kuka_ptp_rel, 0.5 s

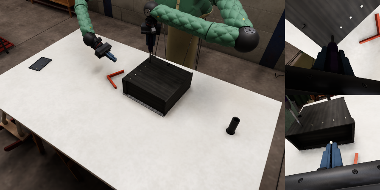R joints 52 59 -74 111 -52 39 -73, 663 -134 922, 1 91 -41, 100 -1 0, 2. L joints 81 39 -86 132 84 -94 -61, 530 51 1035, 0 -1 -100, 43 -90 0, 27. Torso joints 733. Base. Camera 1524 628 1758, -59 -38 -71, -54 84 0

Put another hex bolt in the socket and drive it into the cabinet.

R: GRIP(0.3)
L: PTP_REL {A1 0.61, A2 -0.14, A3 0.61, A4 0.01, A5 1.00, A6 -0.44, A7 0.14}
L: GRIP(17.5)
